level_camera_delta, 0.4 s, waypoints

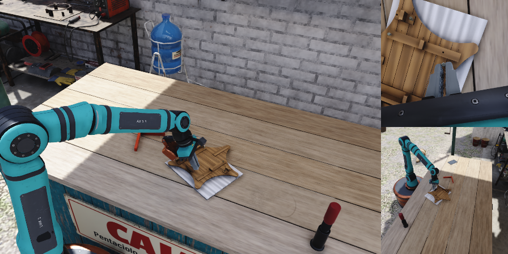R 41 906 920, 36 93 -11, -30 0 -95, 6. Base. Camera 1732, 1 61 79, 100 -2 0

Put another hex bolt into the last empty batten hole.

R523521489498502494494 B500500500
